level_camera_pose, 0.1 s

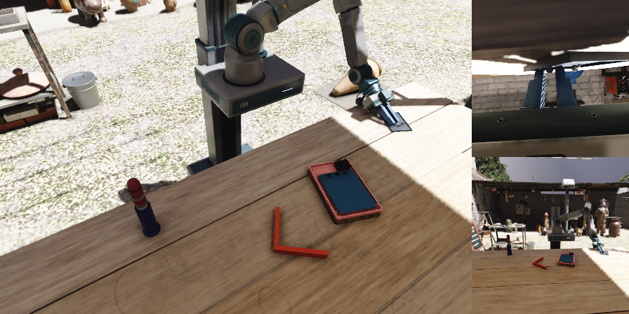R 580 670 883, 45 47 -75, 86 0 52, 12. Base. Camera 688, -1 69 72, 100 2 0
R645667471545547425586500552012 B500500500

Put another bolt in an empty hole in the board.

R645667471545547424586500551012
